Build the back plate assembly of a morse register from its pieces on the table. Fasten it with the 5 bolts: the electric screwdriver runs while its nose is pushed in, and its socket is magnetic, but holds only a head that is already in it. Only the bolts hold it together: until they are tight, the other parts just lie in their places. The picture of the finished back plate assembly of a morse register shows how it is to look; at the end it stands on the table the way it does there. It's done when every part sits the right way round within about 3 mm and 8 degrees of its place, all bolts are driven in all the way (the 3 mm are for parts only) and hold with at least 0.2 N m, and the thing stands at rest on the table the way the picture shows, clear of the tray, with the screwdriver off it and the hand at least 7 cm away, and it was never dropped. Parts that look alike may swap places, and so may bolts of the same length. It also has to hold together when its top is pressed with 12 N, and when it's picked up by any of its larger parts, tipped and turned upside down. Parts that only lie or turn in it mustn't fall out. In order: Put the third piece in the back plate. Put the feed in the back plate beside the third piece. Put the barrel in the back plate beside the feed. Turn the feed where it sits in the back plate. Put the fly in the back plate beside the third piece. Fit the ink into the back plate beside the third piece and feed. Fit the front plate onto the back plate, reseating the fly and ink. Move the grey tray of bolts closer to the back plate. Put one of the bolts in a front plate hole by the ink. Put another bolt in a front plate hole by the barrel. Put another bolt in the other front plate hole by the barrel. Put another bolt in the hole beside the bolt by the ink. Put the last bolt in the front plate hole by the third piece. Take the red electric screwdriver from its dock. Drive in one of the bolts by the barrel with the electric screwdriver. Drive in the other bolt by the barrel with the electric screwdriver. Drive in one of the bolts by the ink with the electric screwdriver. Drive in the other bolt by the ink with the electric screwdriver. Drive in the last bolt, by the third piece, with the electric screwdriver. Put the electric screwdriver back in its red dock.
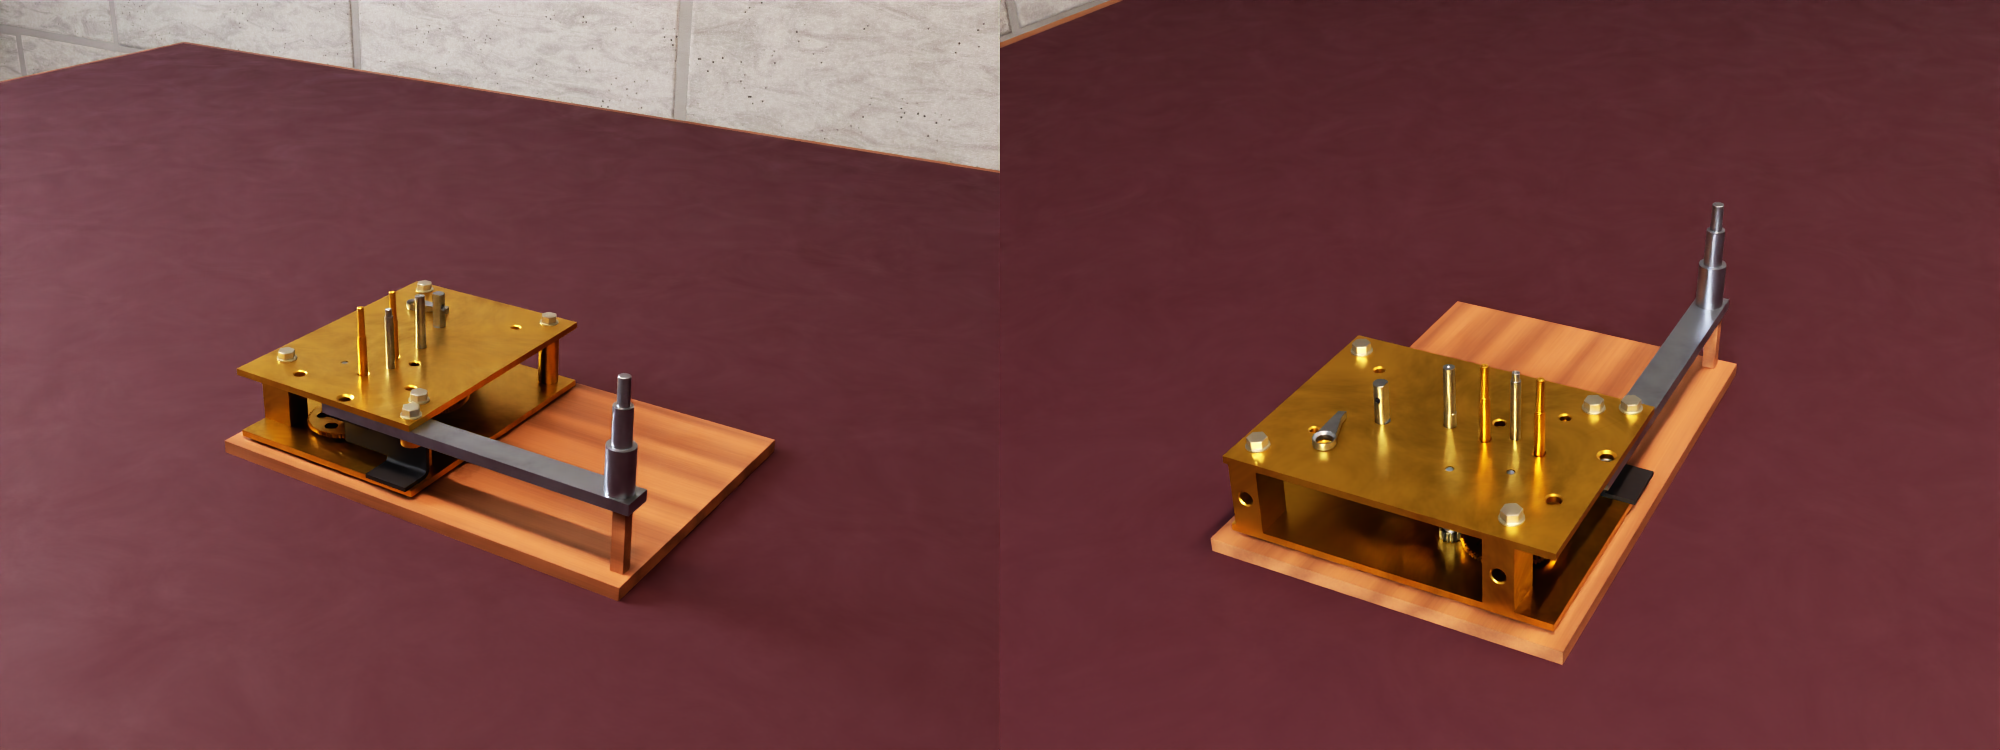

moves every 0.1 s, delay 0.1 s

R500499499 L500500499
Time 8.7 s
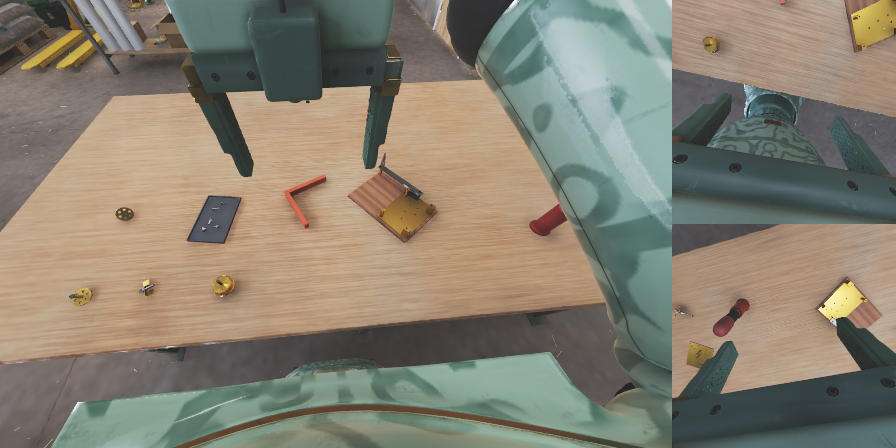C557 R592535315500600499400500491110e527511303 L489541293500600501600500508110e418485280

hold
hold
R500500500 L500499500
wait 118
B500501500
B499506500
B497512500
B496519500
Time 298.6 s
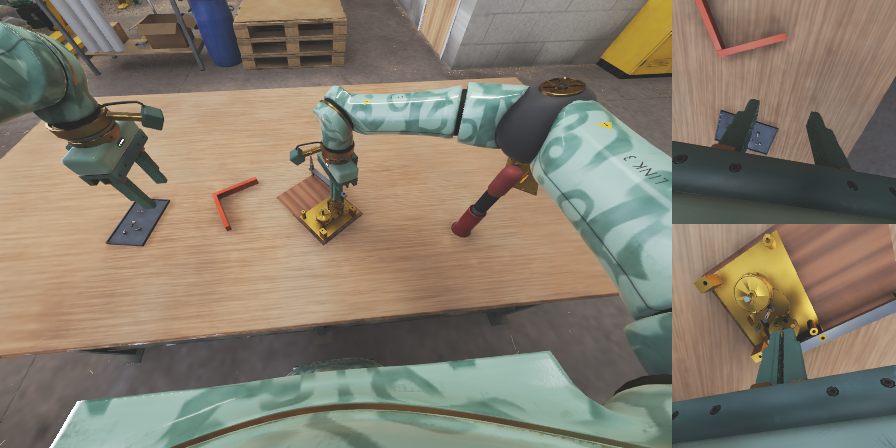C557 R496615344498600496455503589002e559543313 L408586322501600500507500400054e368538263

R500499502494500498500
R500500502494500498500
R500500502494500498500
R500500501495500498500
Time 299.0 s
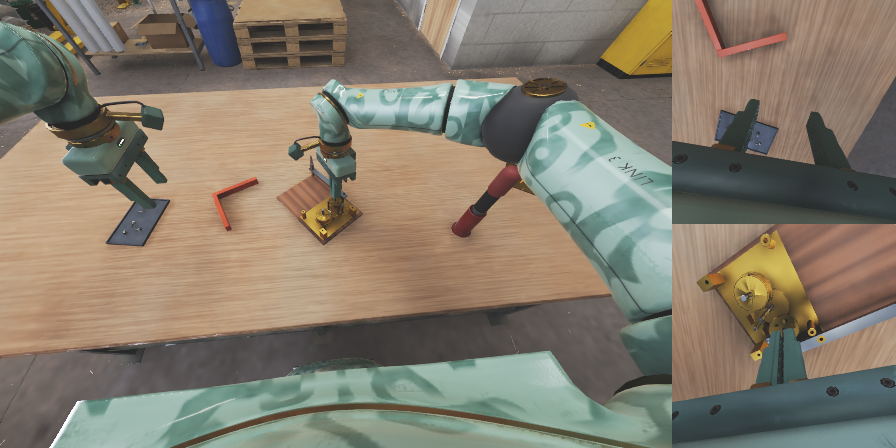C557 R496614345500599487455511589002e554543313 L408586322501600500507500400054e368538263

R500499502495500499500
R500498502495499499500
R500496502497499499500
R500494502498500499500
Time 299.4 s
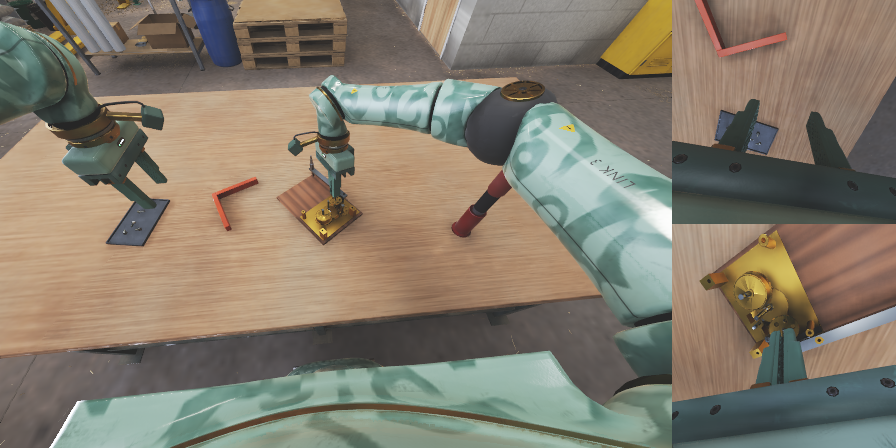C557 R496614346502598479455519587002e549543313 L408586322501600500507500400054e368538263

R500491502
R499488502
R499484503
R499482503
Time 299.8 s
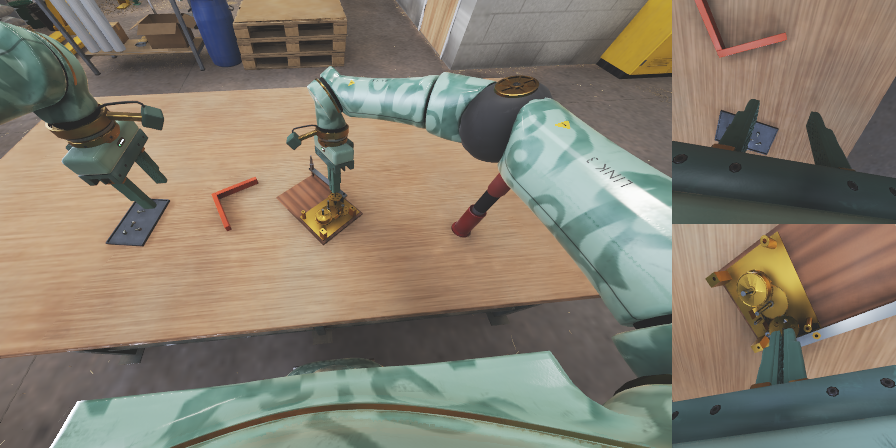C557 R496611347503597477455521587002e547541313 L408586322501600500507500400054e368538263

R499482504
R500485503
R500489502
R500494501
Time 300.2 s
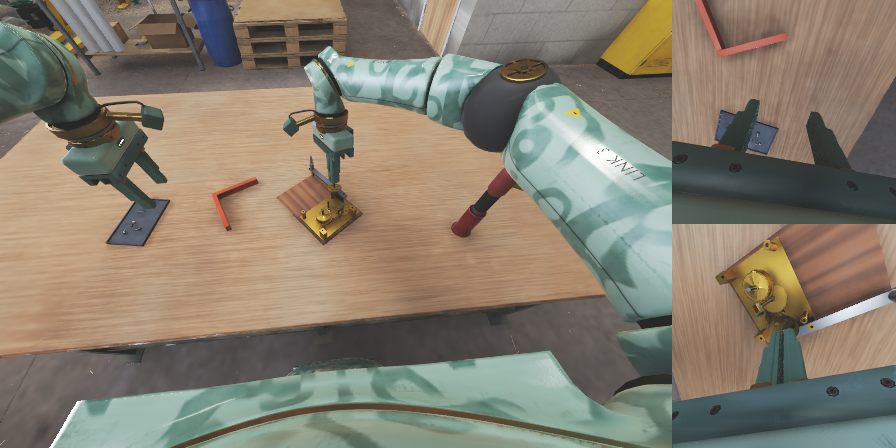C557 R495604348503597477455521587002e546537313 L408586322501600500507500400054e368538263

hold
R500499499
hold
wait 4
B500501500
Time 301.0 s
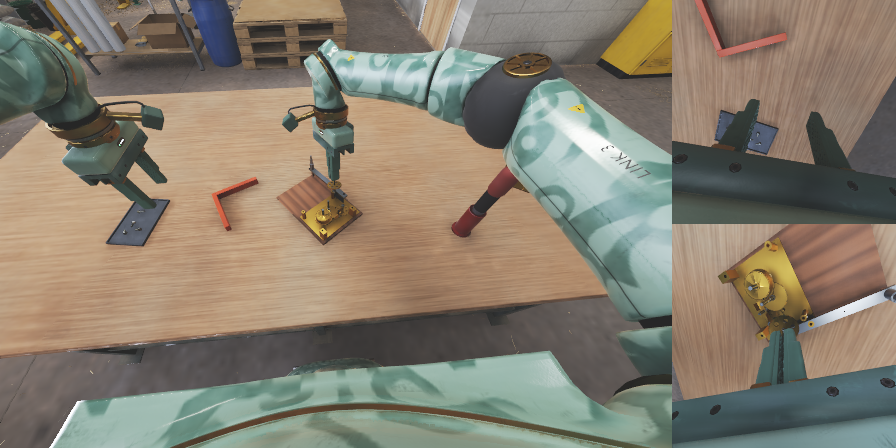C557 R495602349503597477455521587002e545536313 L408586322501600500507500400054e368538263

B500506500
B500515500
B501525500
B501534500
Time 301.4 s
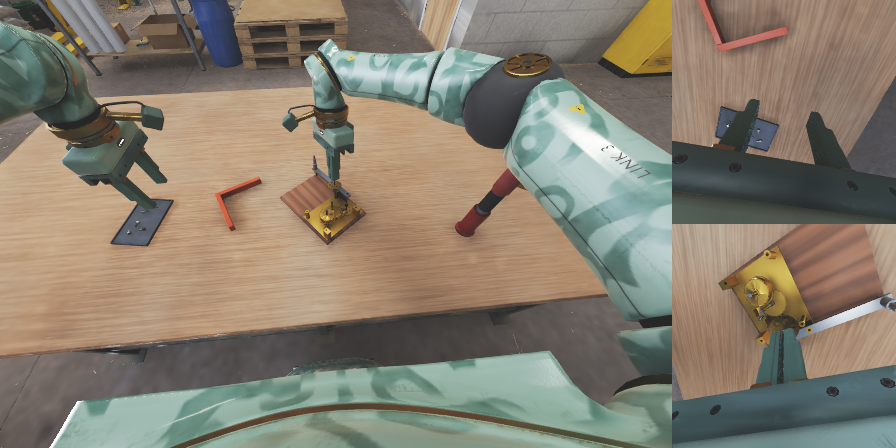C557 R495603349502597477455521587002e546536313 L408586322501600500507500400054e368538263

B501541500
B500547499
B501552499
B501556500
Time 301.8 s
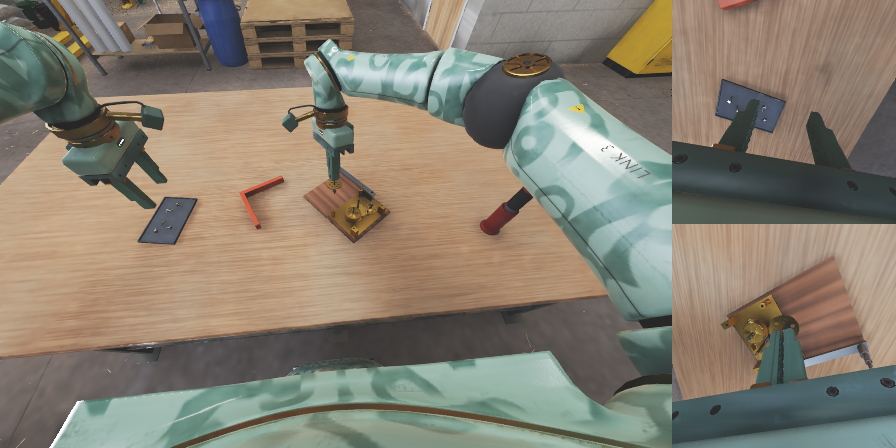C557 R495603349503597477455521587002e548536313 L408586322501600500507500400054e370538263

B501558500
B501558500
B501557500
B501554500
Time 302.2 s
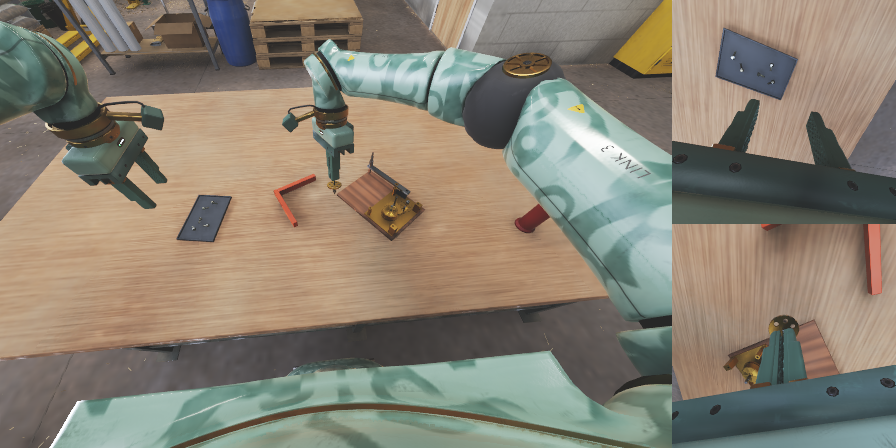C557 R495602349503597477455521587002e548536313 L408586322501600500507500400054e371538263

B501548500
B500541500
B500534500
B500525500
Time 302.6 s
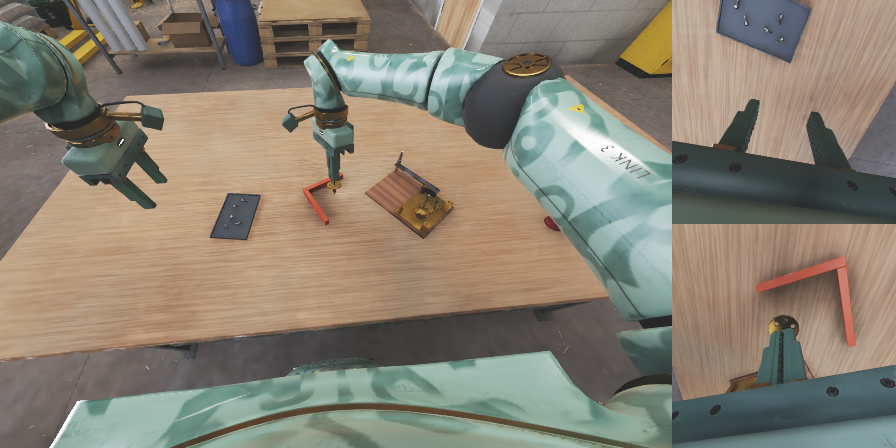C557 R495603349503597477455522587002e548536313 L408586322501600500507500400054e370538263

B501516500
hold
L502499500
hold
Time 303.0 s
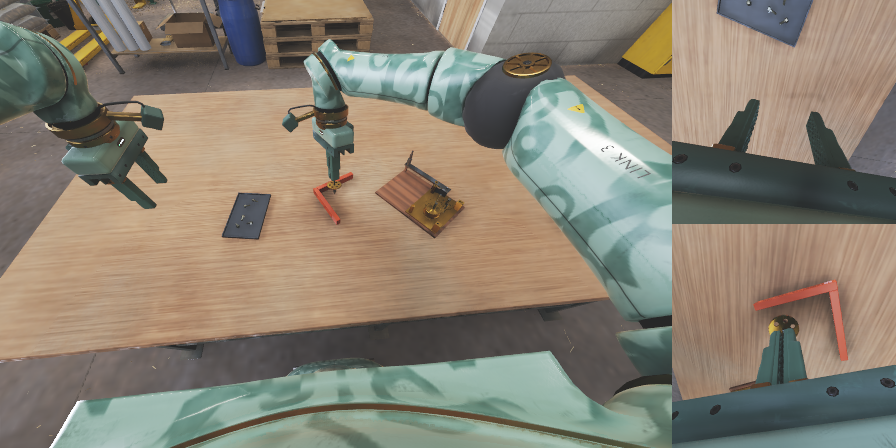C557 R495603349503597477455522587002e546536312 L408586322501600500507500400054e368538262

hold
hold
hold
hold
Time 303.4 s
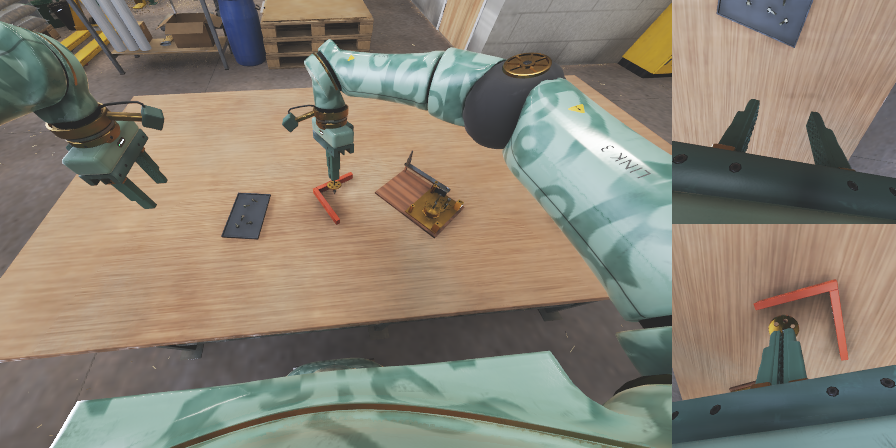C557 R495603349503597477455521587002e546536312 L408586322501600500507500400054e368538263

hold
hold
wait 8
R502499500500503499500
R505499500500507498500
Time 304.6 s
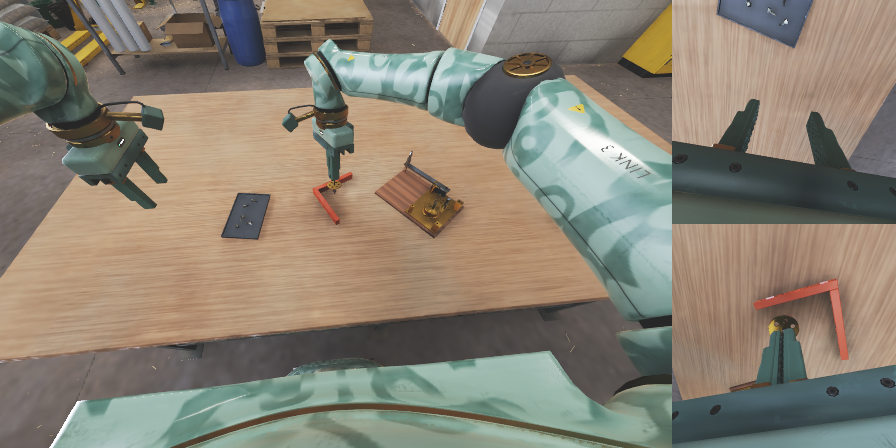C557 R495603349503597477456521587002e545536313 L408586322501600500507500400054e368538263

R510499500501515497500
R516498501501525495500
R521498502501533492500
R525498502501539491500
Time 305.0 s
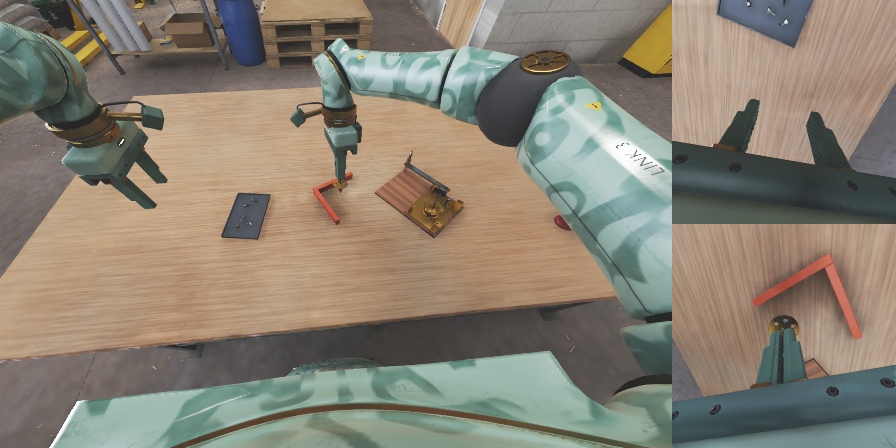C557 R500602349502597478483522596002e550536313 L408586322501600500507500400054e368538263

R527498502502542490500
R528498501502544490500
R528498501501544490500
R527497502501544490500
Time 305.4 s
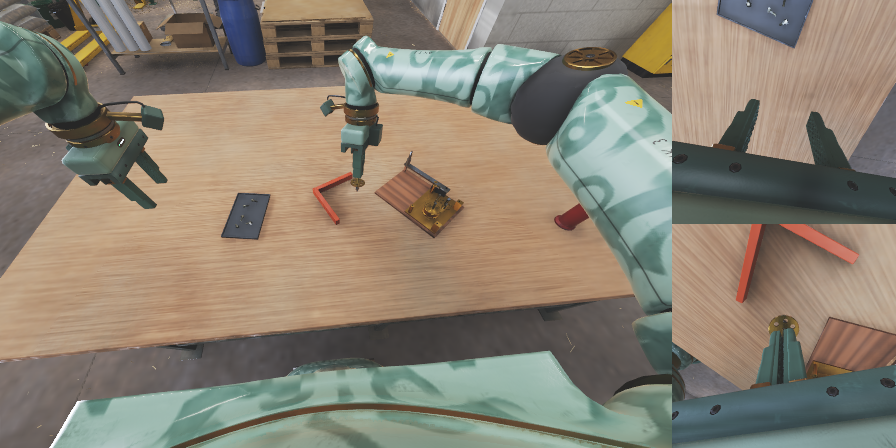C557 R511602350502598478545518587002e560536313 L408586322501600500507500400054e368538263

R527497502501544489500
R527498501501544489500
R528498501501544489500
R528498501502543490500
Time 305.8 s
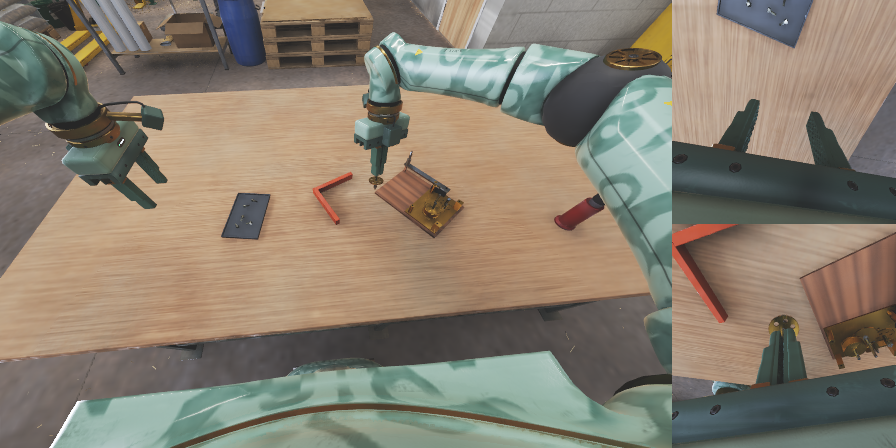C557 R523601351503598478591506541002e570535312 L408586322501600500507500400054e368538263

R527498502502543490500
R527498502501544490500
R527498502501544489500e518505495
R528498501501544489500
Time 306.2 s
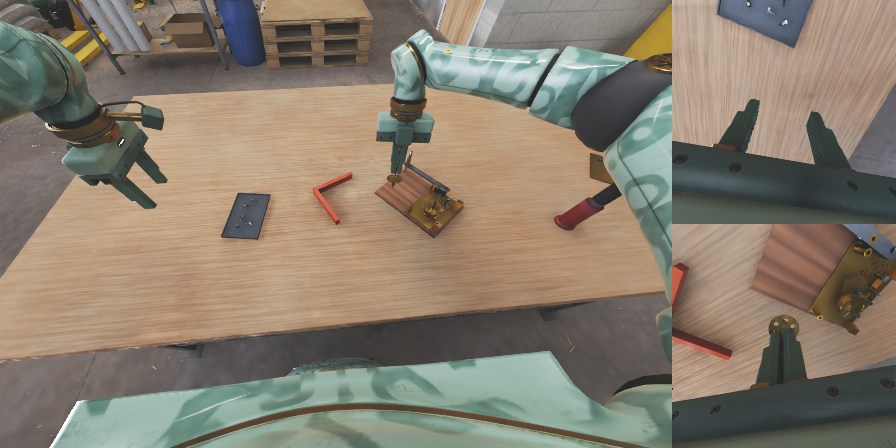C557 R534600352503598478597492478002e578536310 L408586322501600500507500400054e368538263

R528499501502544490500
R528498502502544490500
R527498501501543490500
R527498502501544489500
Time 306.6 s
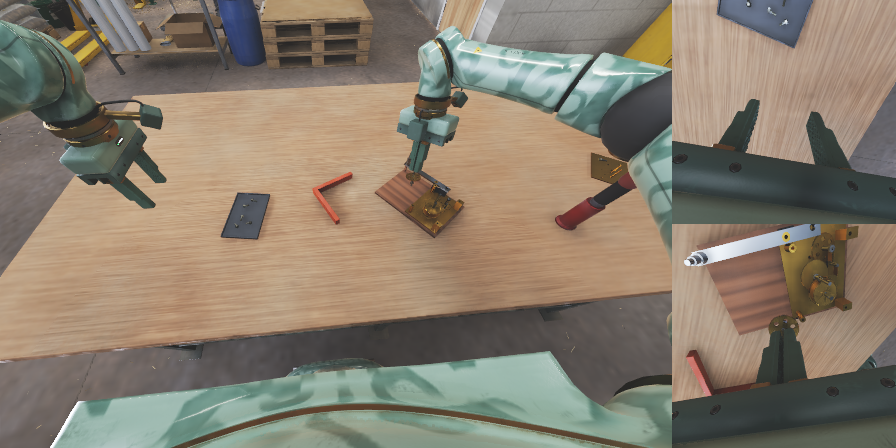C557 R546599353503598478562481424002e586537307 L408586322501600500507500400054e367538262

R526499502501543489500
R527498502502544490500
R526498501502543490500
R526500501501541490500
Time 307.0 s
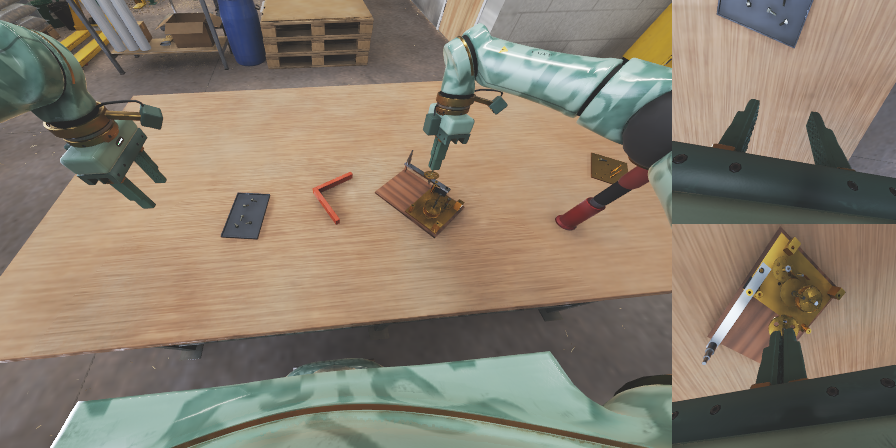C557 R558599354504597478500478402002e592538304 L408586322501600500507500400054e368538262

R523502500501537491500
R518504501501529493500
R512506500501519495500
R506507500501510498500
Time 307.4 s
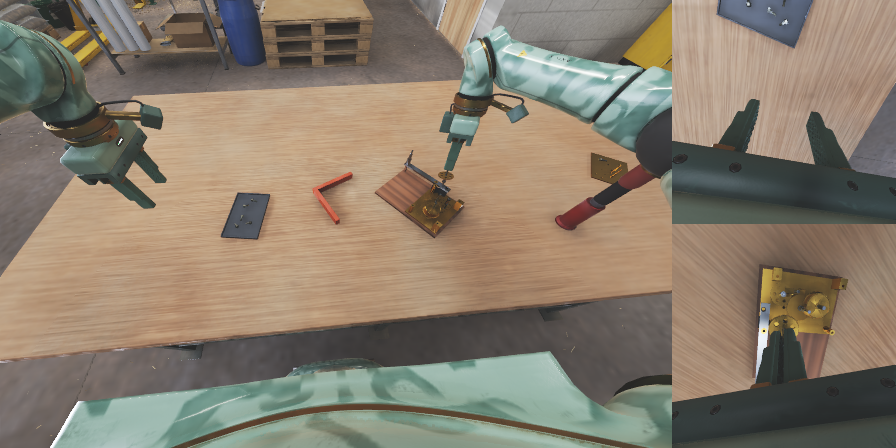C557 R567600355504597477452482414002e597540302 L408586322501600500507500400054e367538262

R502505500500504499500
hold
R500500499500500500500
R500499499
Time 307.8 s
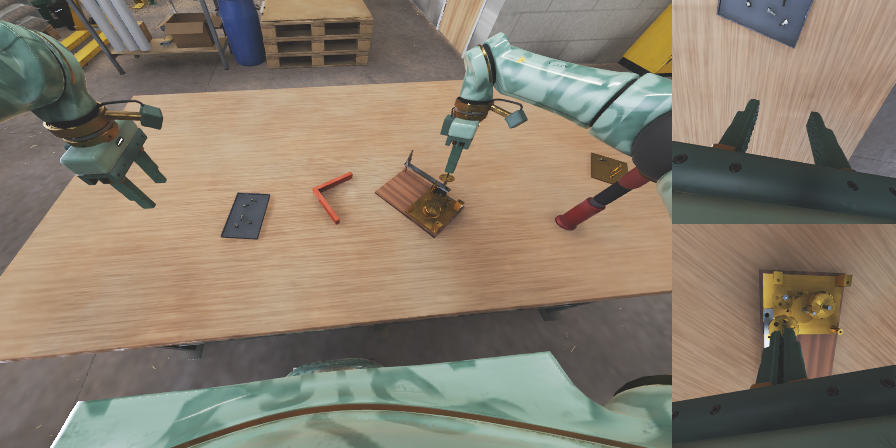C557 R568602355504597477446483417002e597541302 L408586322501600500507500400054e368538262

hold
R500499500
hold
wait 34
R499502499
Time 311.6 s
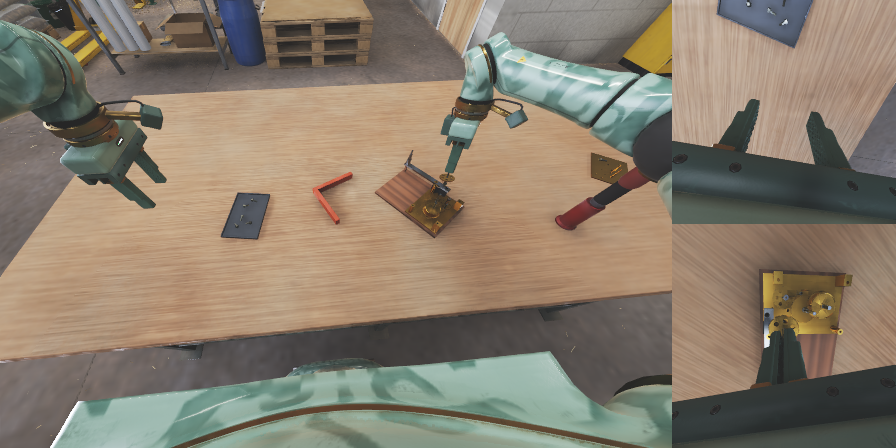C557 R568602355504597477446483417002e597541302 L408586322501600500507500400054e367538262

R498505498500498501500
R498509497500497502500
R498514496500497501500
R499516496500498501500
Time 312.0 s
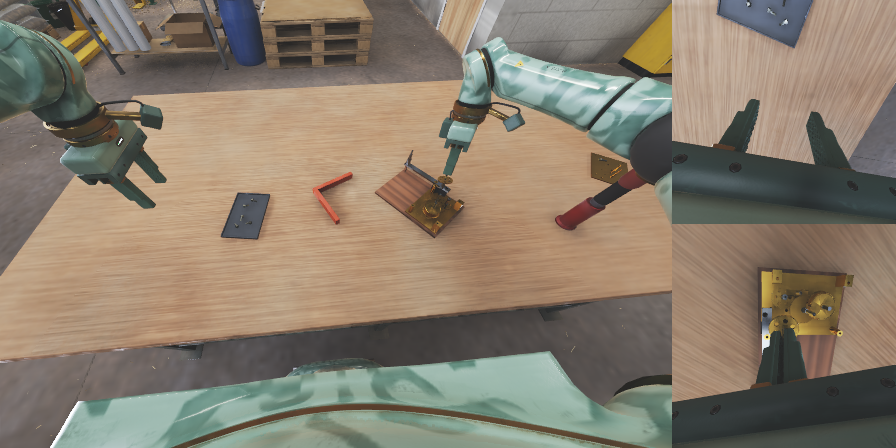C557 R567604354503597477449482416002e597542301 L408586322501600500507500400054e368538262

R499516496
R500512497
R500508497
hold
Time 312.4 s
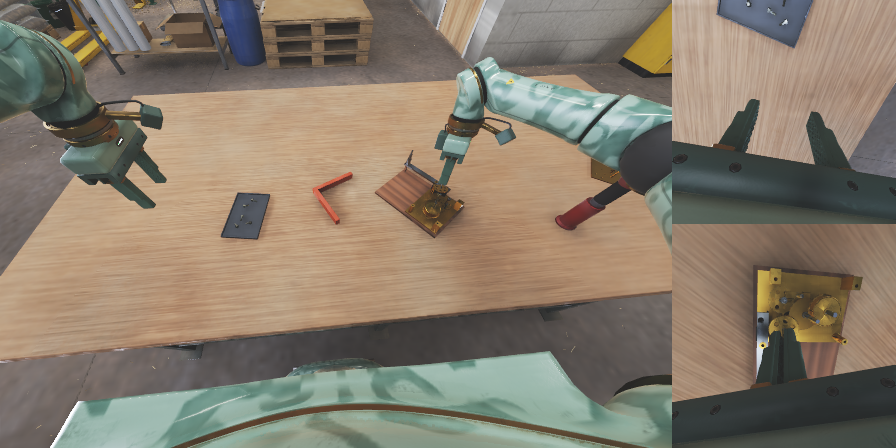C557 R567611353503597477450481415002e597546301 L408586322501600500507500400054e367538262

hold
hold
hold
hold
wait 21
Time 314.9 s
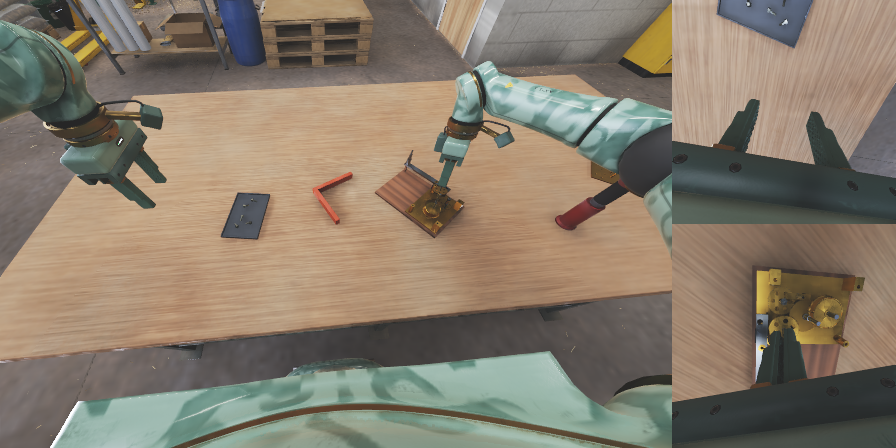C557 R567612352503597477450481415002e598546301 L408586322501600500507500400054e367538262

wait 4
R501501499
R501503499
R500504498501499499500
R500504498
R501503498500500500500
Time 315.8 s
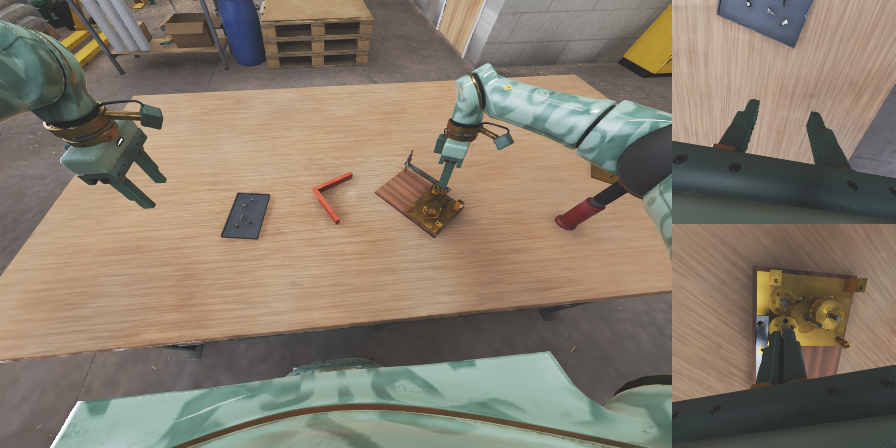C557 R567613352503597477451482415002e598547300 L408586322501600500507500400054e367538262

hold
R500501499
hold
hold
hold
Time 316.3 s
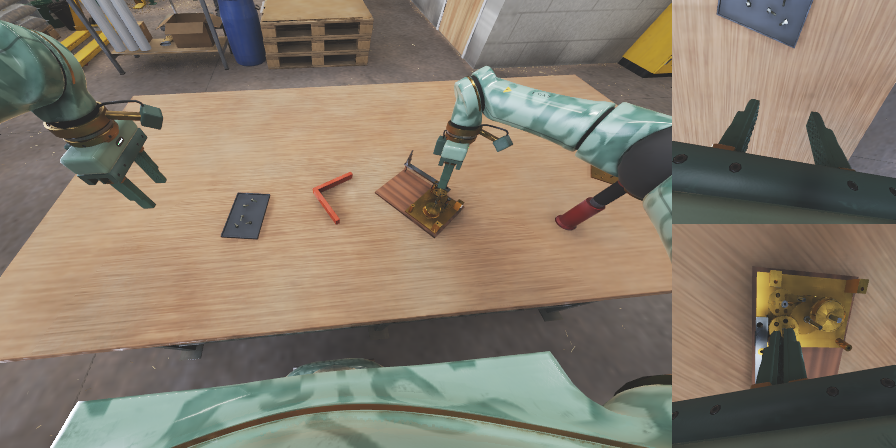C557 R567614352503597478450482415002e598547300 L408586322501600500507500400054e368538262

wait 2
R500499500
R500498499
R500498497
R500499497
R500500498
hold
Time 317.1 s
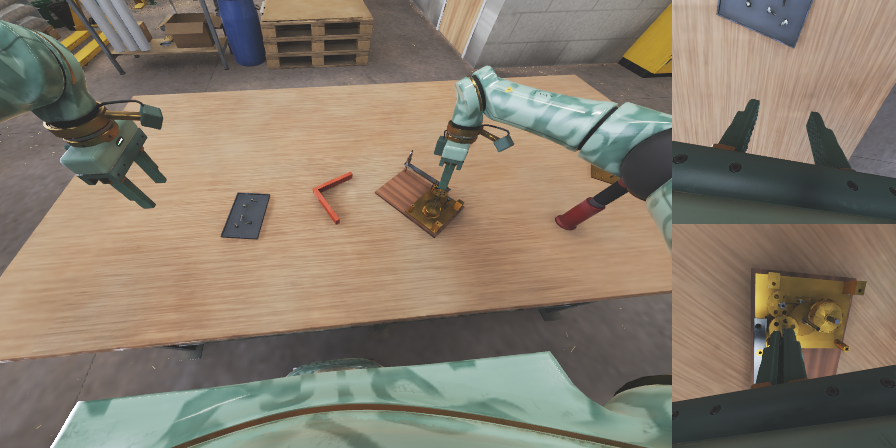C557 R567613351503597478451482415002e599547300 L408586322501600500507500400054e367538263

R500501499
R500501499
R500502499
hold
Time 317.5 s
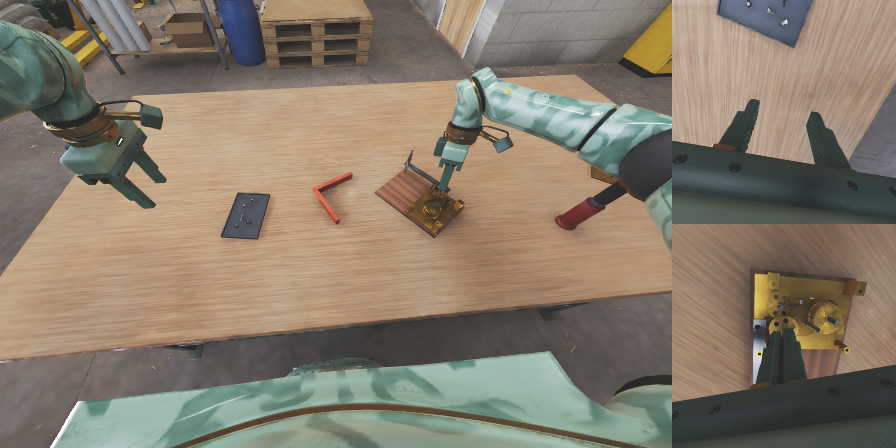C557 R567614351503597477451482415002e599547300 L408586322501600500507500400054e367538262

R501501499
hold
hold
hold
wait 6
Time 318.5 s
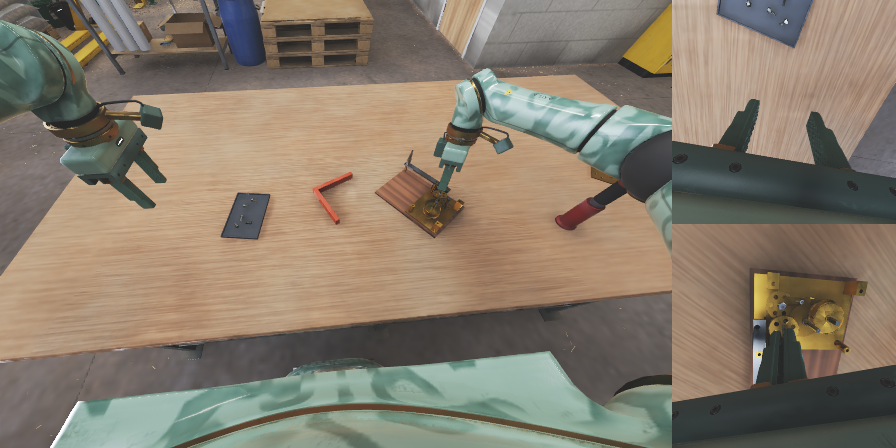C557 R567614351503597478451482415002e599548300 L408586322501600500507500400054e368538262

hold
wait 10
R501500499501501500500
R501500498502502500500
R501500498504503501500
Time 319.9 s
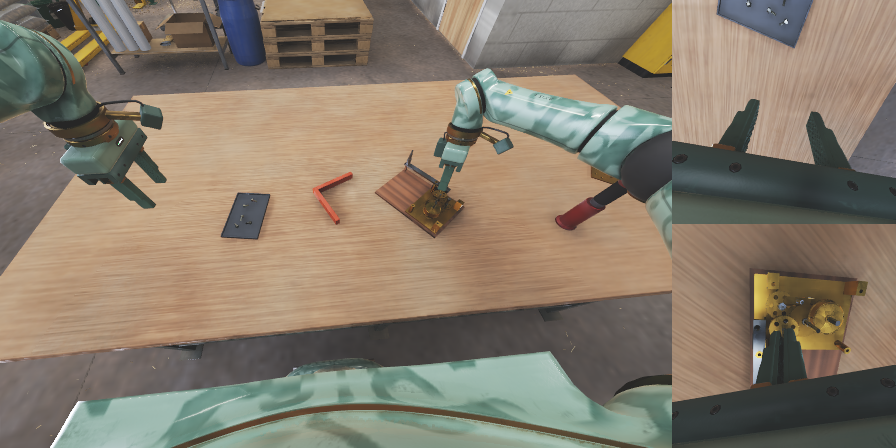C557 R567614351503598478450482415002e599548299 L408586322501600500507500400054e368538262

R501500497505504501500
R501500497505504501500
R501499497504503500500
R500499498504501498500
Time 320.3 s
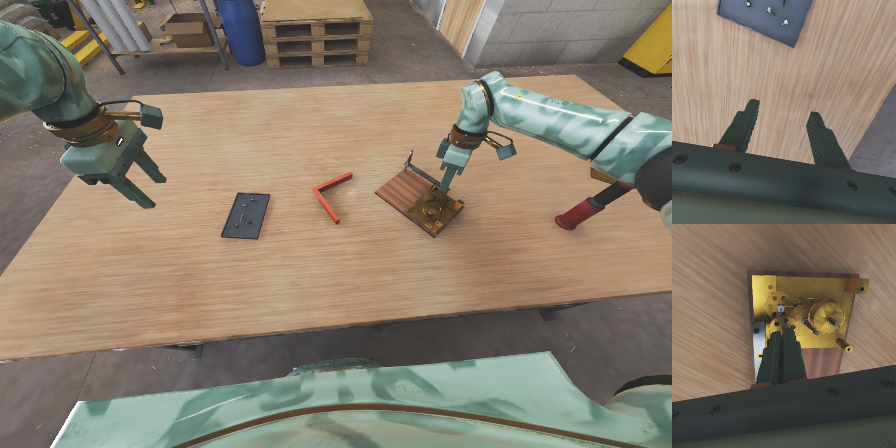C557 R567614350500599485446487417002e604549296 L408586322501600500507500400054e367538262

R499500498504500496500
R498500498503499496500
R499500498503498497500
R499499499502496499500
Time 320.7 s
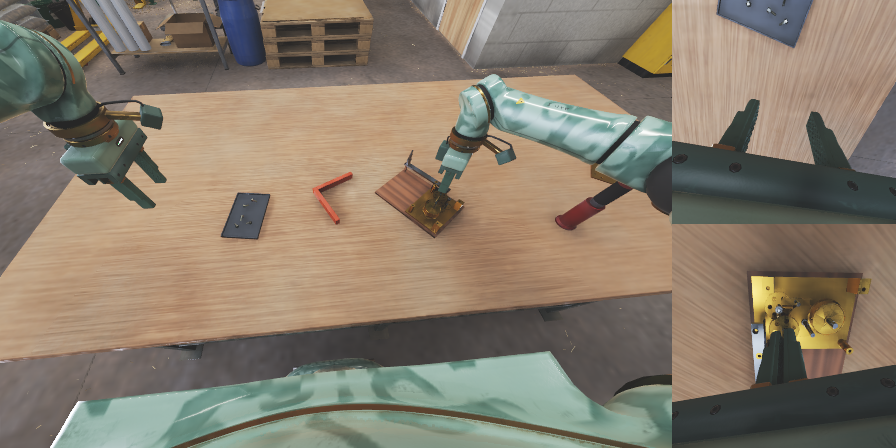C557 R567614350504599490445494417002e605549295 L408586322501600500507500400054e368538263

R500499499502494500500
R500499499501494501500
R500500499501495501500
hold
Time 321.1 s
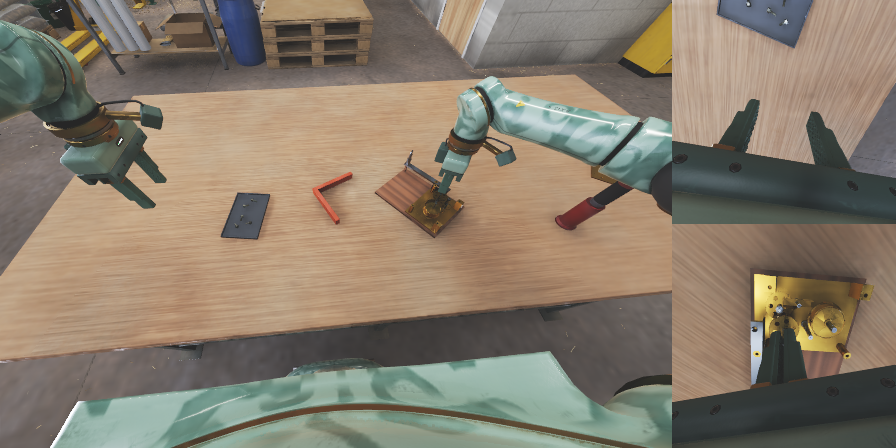C557 R567614349506600494451497413002e606548294 L408586322501600500507500400054e367538262

hold
hold
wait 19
R500499499501499500500
R500500499501497501500
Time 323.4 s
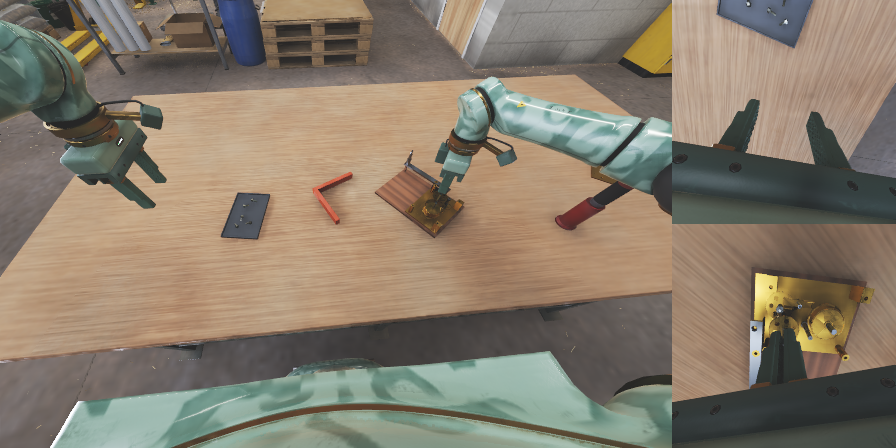C557 R567614349506600494453497412002e606548294 L408586322501600500507500400054e367538262

R500500499502495501500
R500500499502495502500
R501500499502497502500
R501500499502499503500
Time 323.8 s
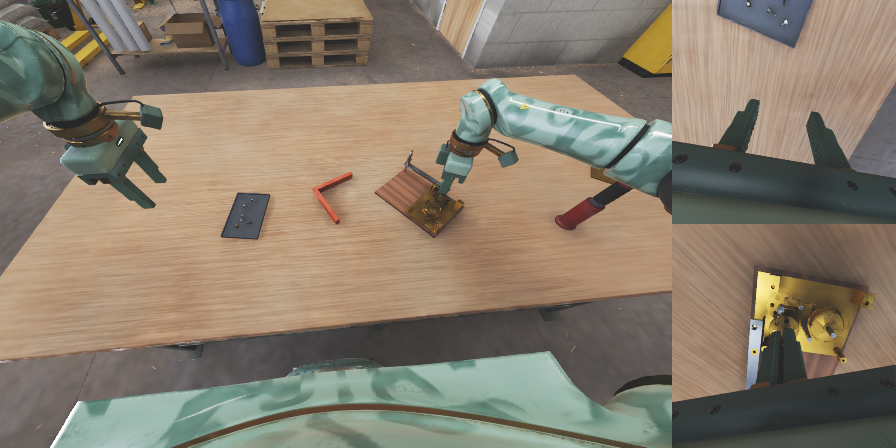C557 R567614349504600497459499409002e608548293 L408586322501600500507500400054e367538263

R501500499502500502500
R501500499501500502500
R500500499501500501500
hold
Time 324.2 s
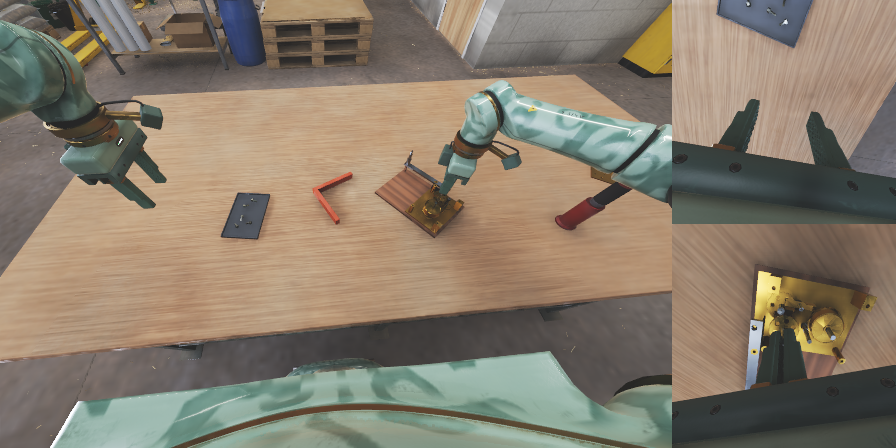C557 R567614349501600499459500409002e610549291 L408586322501600500507500400054e367538263

hold
hold
hold
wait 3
R500500500500500500514
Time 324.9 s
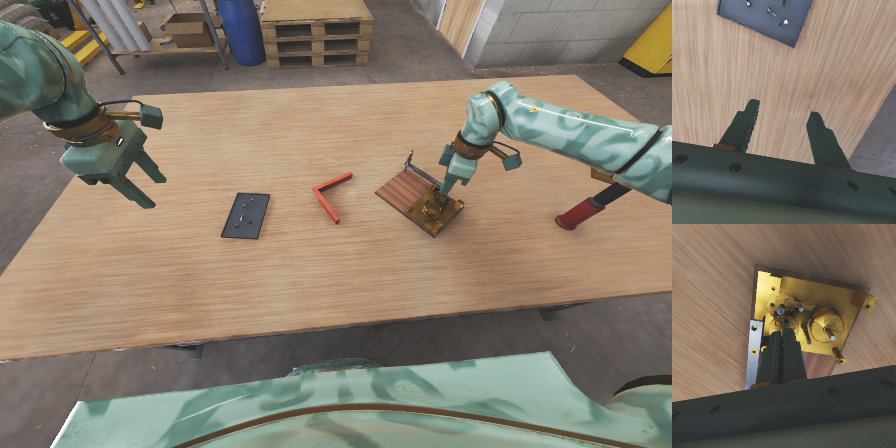C557 R567614348501600500459500409002e610549291 L408586322501600500507500400054e367538262

R500500500500500500511
hold
hold
R500498499
R500496499
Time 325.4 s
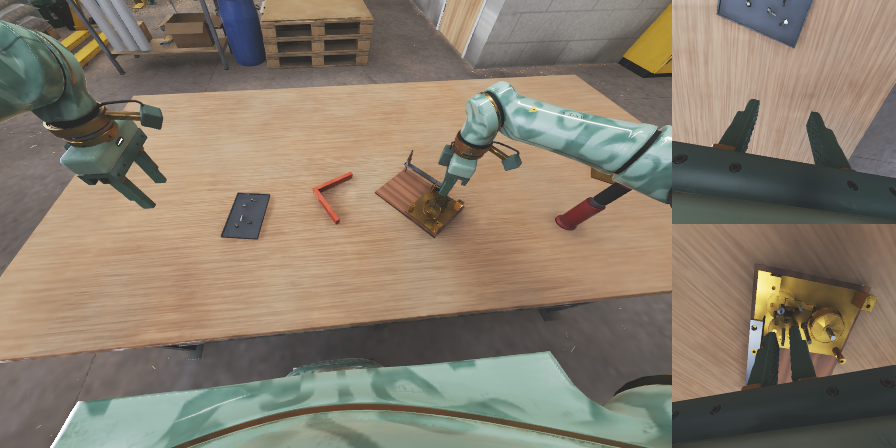C557 R567614349501600500459500409013e610549291 L408586322501600500507500400054e367538262

R500493500
R500488500
R500483499
R500477499
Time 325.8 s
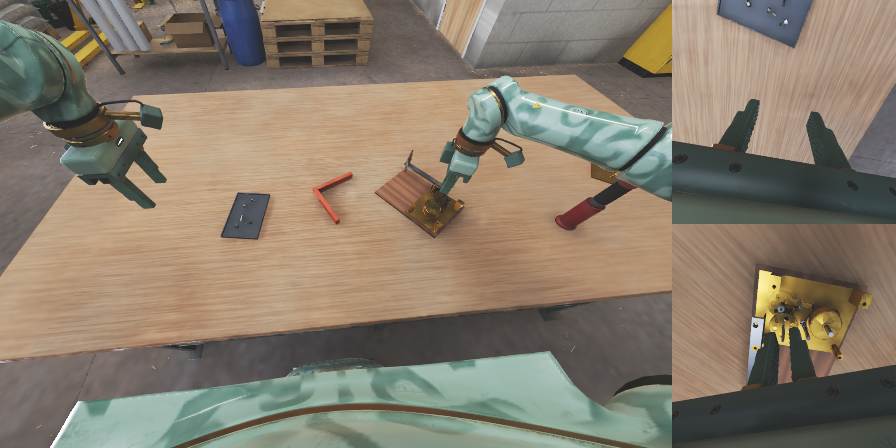C557 R567611348501600500459500409013e610548291 L408586322501600500507500400054e367538262

R500472499
R500471499
R500475500500500500540
R500482500500500500540
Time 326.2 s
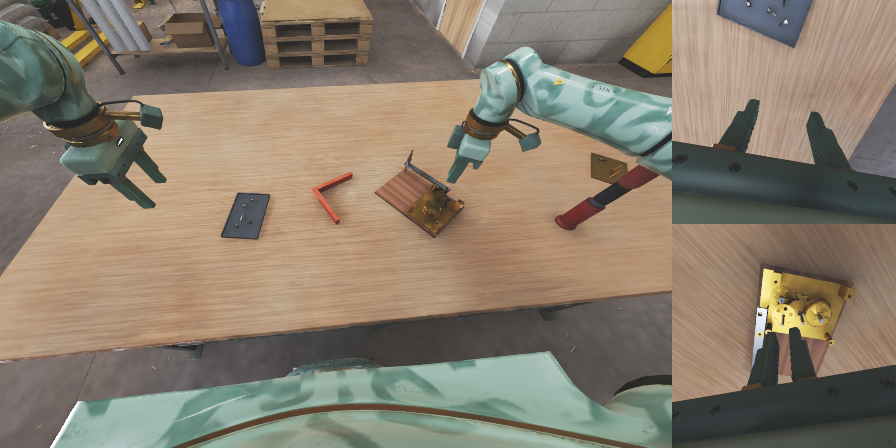C557 R567600348501600500459501409013e611543291 L408586322501600500507500400054e367538262

R500489500499500500540
R500495499499500500516
hold
hold
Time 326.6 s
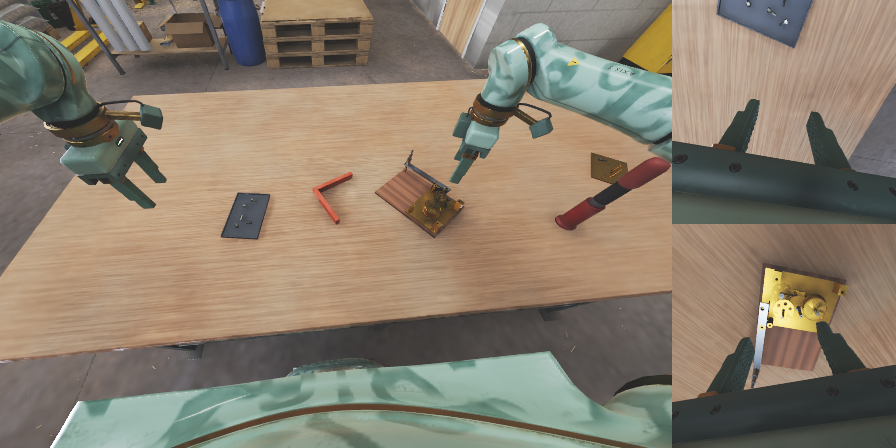C557 R567595348501600499459500409069e611541291 L408586322501600500507500400054e367538262

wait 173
R500497500
R500493500
R500486499
R500477499
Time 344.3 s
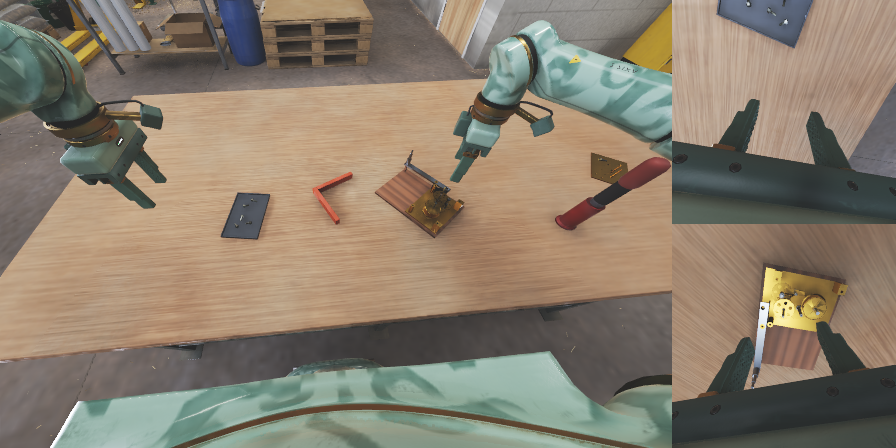C557 R567594349501600499459500409069e611540291 L408586322501600500507500400054e367538262

R500470499
R500468499
R500471500
R500478500
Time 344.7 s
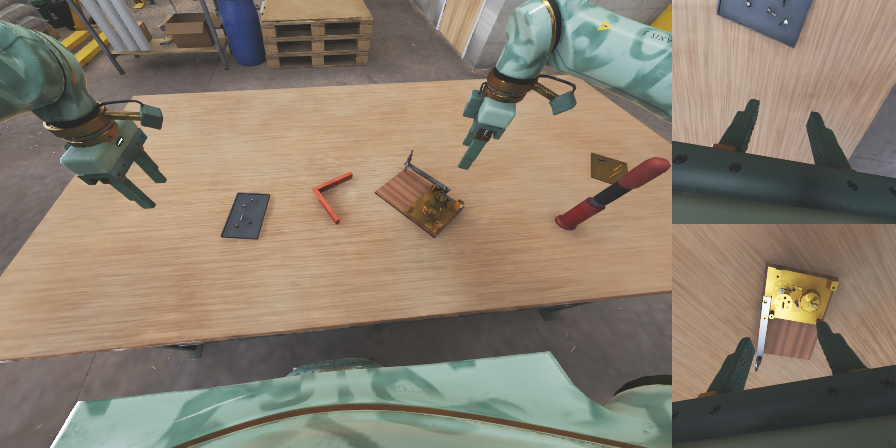C557 R567583348501600499459500409069e611535291 L408586322501600500507500400054e367538262

R500487499
R500494499
hold
hold
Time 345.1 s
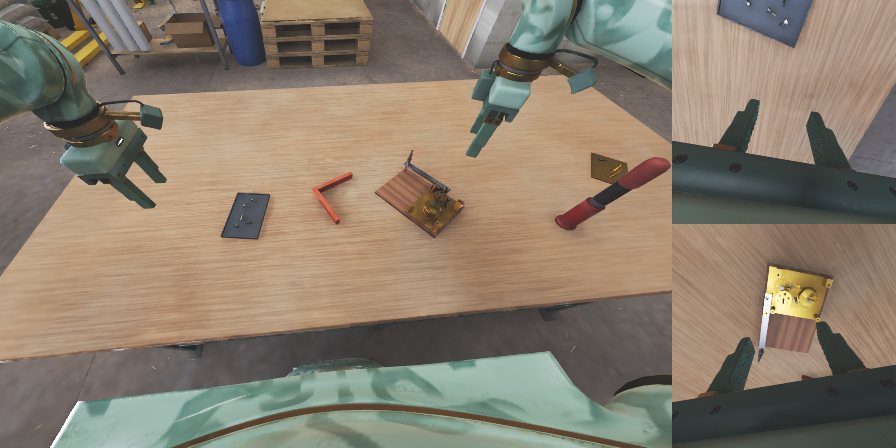C557 R567576348501600499459500409069e611531291 L408586322501600500507500400054e367538262

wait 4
B500497500
B500491500
B500484500
B500476500
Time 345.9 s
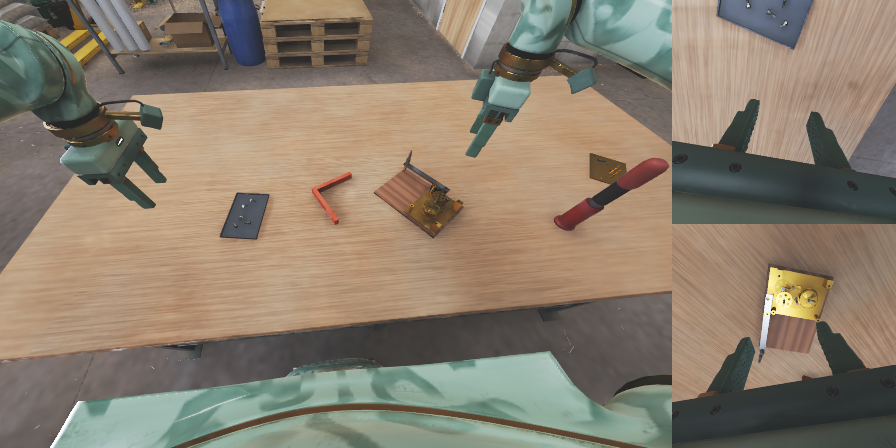C557 R567576348501600499459500409069e611532291 L408586322501600500507500400054e368538263

B500469500
B500463500
B499457500
B499452500
